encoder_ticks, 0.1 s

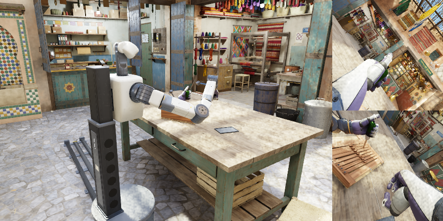R joints 61 33 -32 84 60 -87 -7, 660 -220 173, 0 0 -100, 82 57 0, 1, tips 17 35 106, 18 59 108, 6 43 74, -10 40 66, -21 39 60. L joints 76 25 -105 70 126 52 51, 775 64 192, 58 -78 23, -76 -62 -18, 0, tips 67 -94 79, 21 -45 87, 5 -37 80, -11 -34 75, -28 -44 77. Torso joints 590. Base. Camera -663 -1282 609, 62 74 -28, 77 -64 -1
2738,2425,1685,3000,2732,1063,1973,1,17,35,106,18,59,108,6,43,74,-10,40,66,-21,39,60,2910,2337,854,2845,3480,2635,2626,0,67,-94,79,21,-45,87,5,-37,80,-11,-34,75,-28,-44,77,590,0,0,2048

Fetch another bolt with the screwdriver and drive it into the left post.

2737,2426,1685,3002,2732,1063,1974,1,17,35,106,18,59,107,6,43,74,-10,40,66,-21,39,60,2920,2346,861,2864,3493,2629,2606,0,64,-95,80,21,-44,83,5,-38,74,-11,-35,71,-28,-43,75,590,0,0,2048
